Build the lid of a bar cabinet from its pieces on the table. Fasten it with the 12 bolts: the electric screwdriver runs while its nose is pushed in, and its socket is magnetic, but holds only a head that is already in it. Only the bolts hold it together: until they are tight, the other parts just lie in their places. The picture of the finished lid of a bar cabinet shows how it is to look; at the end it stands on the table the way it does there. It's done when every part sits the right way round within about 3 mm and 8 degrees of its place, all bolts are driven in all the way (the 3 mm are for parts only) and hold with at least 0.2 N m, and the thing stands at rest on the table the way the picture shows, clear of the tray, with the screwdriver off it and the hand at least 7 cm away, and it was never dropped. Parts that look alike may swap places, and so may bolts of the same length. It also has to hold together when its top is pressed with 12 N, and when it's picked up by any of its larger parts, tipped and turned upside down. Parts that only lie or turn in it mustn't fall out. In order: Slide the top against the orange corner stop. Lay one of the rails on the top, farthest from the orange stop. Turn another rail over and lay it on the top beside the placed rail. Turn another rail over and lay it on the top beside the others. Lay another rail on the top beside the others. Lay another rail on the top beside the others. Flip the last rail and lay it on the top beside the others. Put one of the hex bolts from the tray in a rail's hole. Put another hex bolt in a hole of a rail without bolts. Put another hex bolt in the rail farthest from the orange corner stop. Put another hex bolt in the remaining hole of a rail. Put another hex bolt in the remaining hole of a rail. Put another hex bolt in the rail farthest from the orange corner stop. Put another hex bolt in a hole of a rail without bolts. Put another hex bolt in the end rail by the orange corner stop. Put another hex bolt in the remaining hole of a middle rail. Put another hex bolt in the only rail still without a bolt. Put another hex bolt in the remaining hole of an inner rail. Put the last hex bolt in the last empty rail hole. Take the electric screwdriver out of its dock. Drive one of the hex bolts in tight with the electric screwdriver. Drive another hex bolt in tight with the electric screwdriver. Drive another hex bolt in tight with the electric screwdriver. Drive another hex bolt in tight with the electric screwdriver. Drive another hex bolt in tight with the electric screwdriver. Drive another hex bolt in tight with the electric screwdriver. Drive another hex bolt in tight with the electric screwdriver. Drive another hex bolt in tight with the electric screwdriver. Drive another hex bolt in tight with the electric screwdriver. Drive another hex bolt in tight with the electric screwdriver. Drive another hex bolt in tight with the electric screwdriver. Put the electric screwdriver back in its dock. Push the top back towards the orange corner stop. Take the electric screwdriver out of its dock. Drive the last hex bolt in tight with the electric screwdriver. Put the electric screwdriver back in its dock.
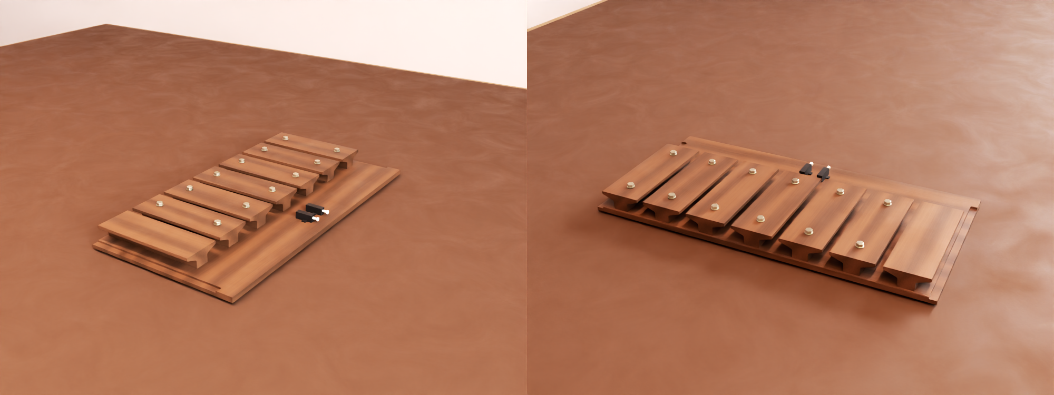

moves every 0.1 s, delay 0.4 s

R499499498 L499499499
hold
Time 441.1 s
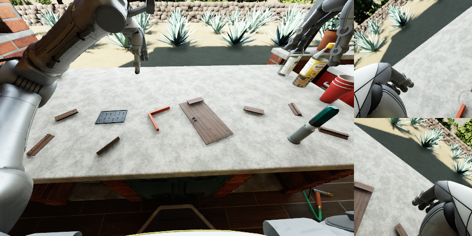C546 R583523334500600500496500600104t509490633i525612635m507613635r489613631e636495242 L466543365500600500505500400104t509510633i525388635m507387635r489387631e394541322

R499499499
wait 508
R499498498
R499494498 L499494499
R499486499e499486501 L499487499e500488500
R499479499e500476501 L499479498
R499474498e501470501 L499473498e499475500
R499471498e501468501 L499471498e500473500
R499470498e501466501 L499470499e500471500
R499472498e502467502 L499472499e500473501
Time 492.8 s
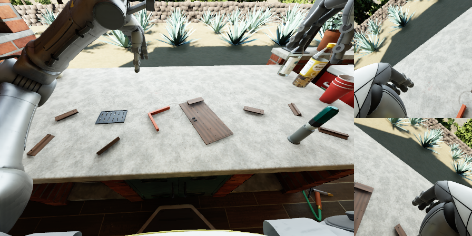C546 R583522334500600500496500600104t509490633i525612635m507613635r489613631e635494242 L466542365500600500505500400104t509510633i525388635m507387635r489387631e394540322

R499475499e504470502 L499476499e500477501
R499482499e505475503 L499482499
R499490499e505483502 L499490499
Le500499501
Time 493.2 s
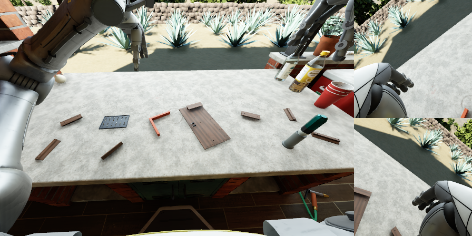C546 R583520334500600500496500600104t509490633i525612635m507613635r489613631e634493241 L466540365500600500505500400104t509510633i525388635m507387635r489387631e394538322

R499499498
hold
hold
hold
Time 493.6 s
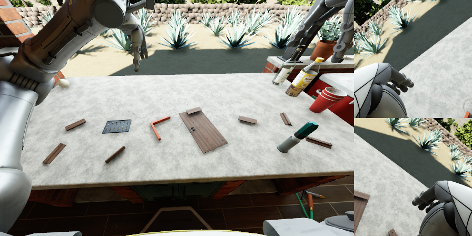C546 R583522334500600500496500600104t509490633i525612635m507613635r489613631e635495242 L466542365500600500505500400104t509510633i525388635m507387635r489387631e394539321

hold
B500492500
B500478500
B501464501
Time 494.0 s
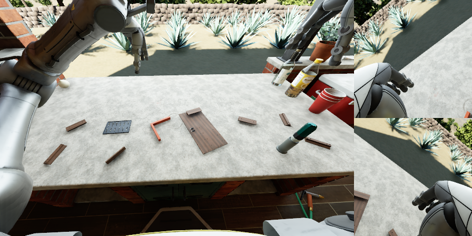C546 R583523334500600500496500600104t509490633i525612635m507613635r489613631e636495242 L466543365500600500505500400104t509510633i525388635m507387635r489387631e394541322

L507498499 B501455501
B501455500
B501463500
B500476500
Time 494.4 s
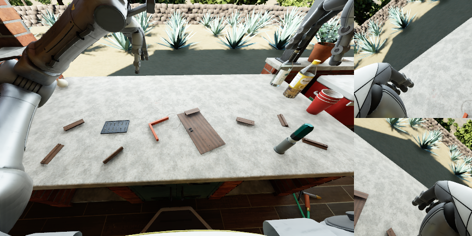C546 R583522334501600500496500600104t509490633i525612635m507613635r489613631e636495242 L467543365501600500505500400104t509510633i525388635m506387635r489387631e394541322

hold
hold
hold
hold
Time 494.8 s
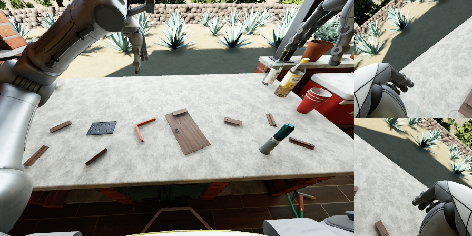C546 R583524334499600500496500600104t509490633i525612635m507613635r489613631e633495242 L466542365499600500505500400104t509510633i525388635m507387635r489387631e392541321

hold
hold
hold
hold
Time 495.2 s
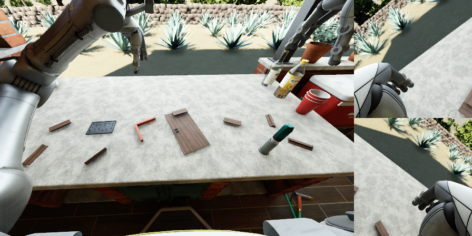C546 R583523334501600500496500600104t509490633i525612635m507613635r489613631e636494242 L466543365501600500505500400104t509510633i525388635m506387635r489387631e395541321

hold
hold
hold
hold
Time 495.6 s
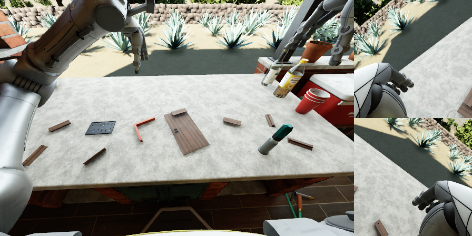C546 R583523334500600500496500600104t509490633i525612635m507613635r489613631e635495242 L466542365500600500505500400104t509510633i525388635m507387635r489387631e394541322

hold
hold
hold
hold
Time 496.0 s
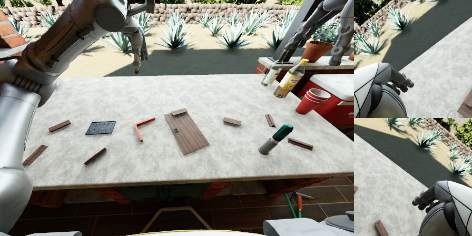C546 R583523334500600500496500600104t509490633i525612635m507613635r489613631e635495242 L466542365500600500505500400104t509510633i525388635m507387635r489387631e394541322

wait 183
R498500499499500501500
R496501500498500503500
R493502502496500506500
R491504504493500510500
R488506505491500512500
R487507505491500514500
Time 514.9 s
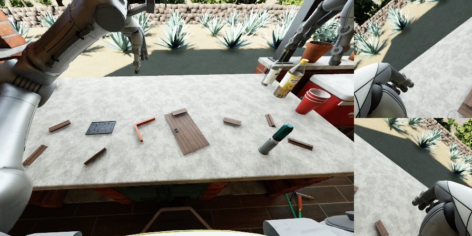C546 R583523334500600500496500600104t509490633i525612635m507613635r489613631e635495242 L466542365500600500505500400104t509510633i525388635m507387635r489387631e394541322

R486508505490500515500
R486509506490500515500
R486509506490502515500
R486509506490503515500
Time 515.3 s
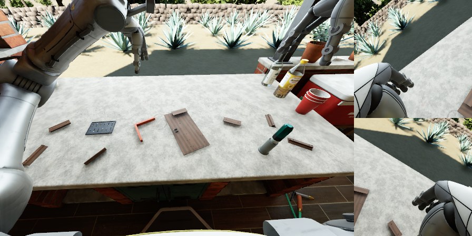C546 R579525336486598489495510599104t509490633i525612635m507613635r489613631e634493245 L466542365500600500505500400104t509510633i525388635m507387635r489387631e394541322

R486509506489503515500
R487510506489503514500
R487510506489505514500
R487511505489506513500
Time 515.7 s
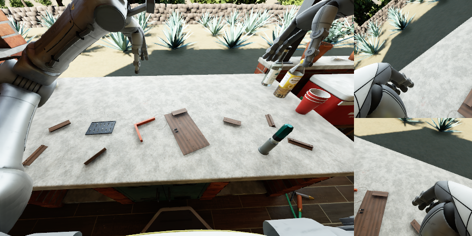C546 R572529338465590474493524597104t509490633i525612635m506613635r489613631e632492250 L466542365500600500505500400104t509510633i525388635m507387635r489387631e394541321

R487512504489506513500
R486513503489507513500
R486513503488507512500
R487512504488508511500
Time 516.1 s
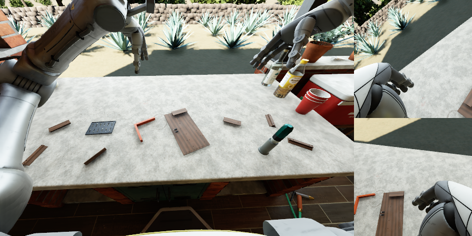C546 R566533341446575462491539592104t509490633i525612635m506613635r489613631e631492256 L466542365500600500505500400104t509510633i525388635m507387635r489387631e394541321

R487512503489508511500
R487513502489508511500
R488513502488509510500
R488513502487510509500
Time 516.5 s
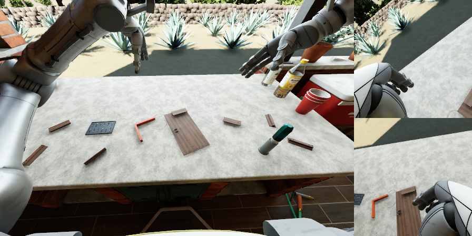C546 R560538344430556456490553584104t509490633i525612635m506613635r489613631e630494262 L466542365500600500505500400104t509510633i525388635m507387635r489387631e394541321

R487513503488510509500
R487514503488510509500
R487513503487510508500
R487513502487510507500
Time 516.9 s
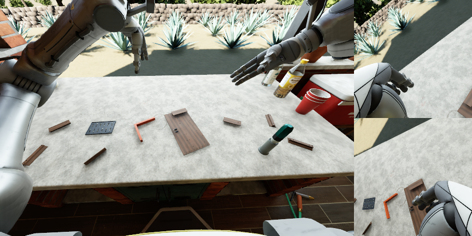C546 R554543345417536457490567574104t509490633i525612635m506613635r489613631e630496266 L466542365500600500505500400104t509510633i525388635m507387635r489387631e394541321

R487513501487511507500
R487513502487511507500
R487513501487511506500
R487514501487511505500
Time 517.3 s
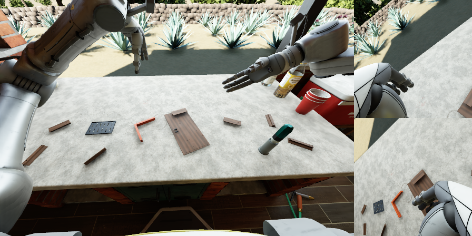C546 R548548348408516465491579561104t509490633i525612635m506613635r489613631e630498269 L466542365500600500505500400104t509510633i525388635m507387635r489387631e394541321

R488514500487511505500
R488514500487512504500
R488513500487512504500
R487513500486511504500
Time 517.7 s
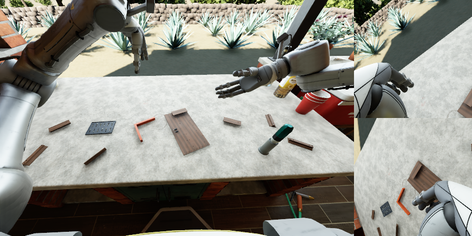C546 R543554350402500478490589545104t509490633i525612635m506613635r489613631e630500272 L466542365500600500505500400104t509510633i525388635m507387635r489387631e394541321

R487513501486511504500
R487514501486511504500
R488513500487510503500
R489512500488509502500e494500510
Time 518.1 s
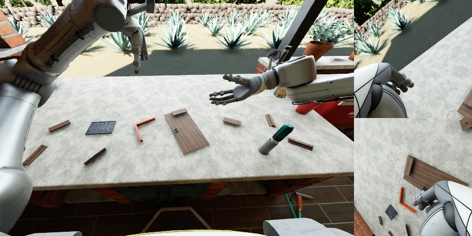C546 R538560351401491496490595528104t509490633i525612635m506613635r489613631e629501275 L466542365500600500505500400104t509510633i525388635m507387635r489387631e394541321

R490509500490508502500
R493506500493506502500
R496503500496504501500
R498501499498502500500
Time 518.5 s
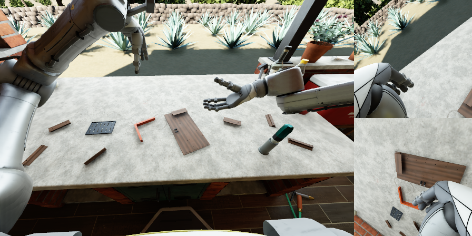C546 R533567353402486514487599509104t509490633i525612635m506613635r489613631e628503278 L466542365500600500505500400104t509510633i525388635m507387635r489387631e394541321

hold
R499499499
hold
hold
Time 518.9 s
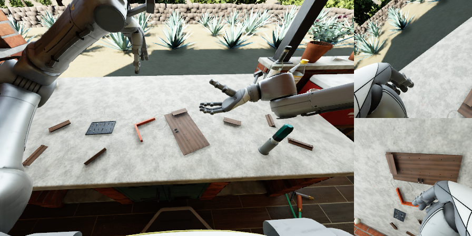C546 R530570354404485525484599499104t509490633i525612635m506613635r489613631e628504280 L466543365500600500505500400104t509510633i525388635m507387635r489387631e394541321

R500499500499501500500
R501501501497503499500
R504504504495506499500
R506507507492509499500
R509510510488512498500e498500503
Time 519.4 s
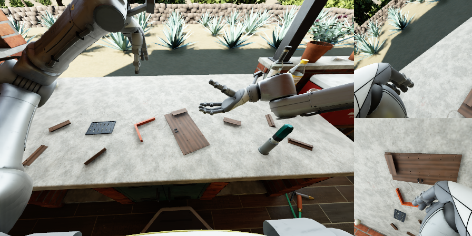C546 R530570354404485525485599498104t509490633i525612635m506613635r489613631e627504281 L466543365500600500505500400104t509510633i525388635m507387635r489387631e394541321

R513512512486516497500
R516514514484520498500
R519516515482523499500e498500503
R524517515480526499500e499501502
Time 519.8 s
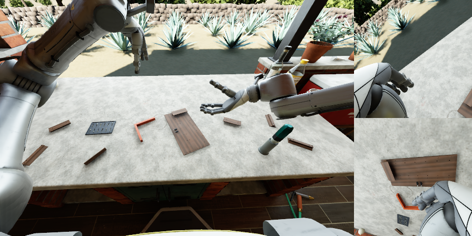C546 R532573357408490537485598490104t509490633i525612635m506613635r489613631e627503281 L466543365500600500505500400104t509510633i525388635m507387635r489387631e394541321

R529518514479530499500
R532519513479533500500
R535519511479536501500
R539519508480540502500e499501503
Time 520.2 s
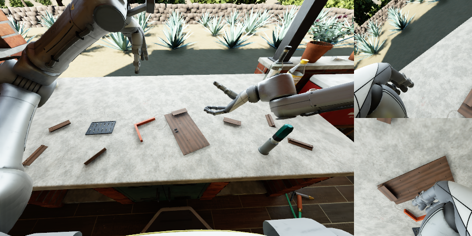C546 R541581365424505564481593470104t509490633i525612635m506613635r489613631e627503281 L466543365500600500505500400104t509510633i525388635m507387635r489387631e394541321

R542517503481543503500
R544515500483546504500e497499503
R544514495485548505500e496498503
R543511492488549505500
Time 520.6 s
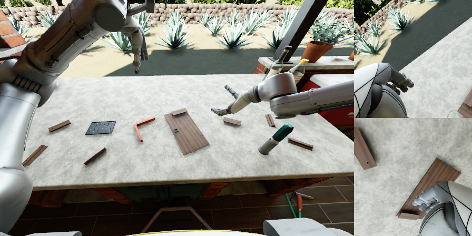C546 R555589371457527586464583457104t509490633i525612635m506613635r489613631e627503280 L466542365500600500505500400104t509510633i525388635m507387635r489387631e394541321

R542508489491549506500e497498503
R541506485494550506500
R538503483497550505500
R534501482500549505500e496498504
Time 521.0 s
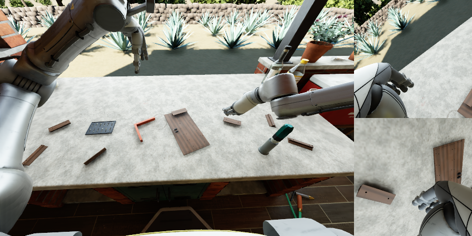C546 R580598371523551583431568477104t509490633i525612635m506613635r489613631e627503280 L466542365500600500505500400104t509510633i525388635m507387635r489387631e394540321

R531498481504548504500
R528496481506546503500
R525496482508543502500
R522495483510540501500
